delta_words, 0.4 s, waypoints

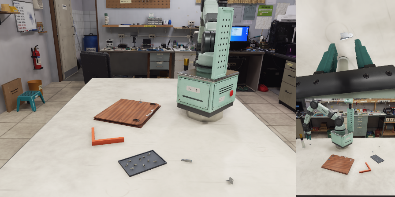R 381 393 1639, 0 100 0, -38 0 -93, 40. Camera 487, 0 33 94, 100 -1 0

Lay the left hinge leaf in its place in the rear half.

R left 3 down 16 away 1 ccw 25
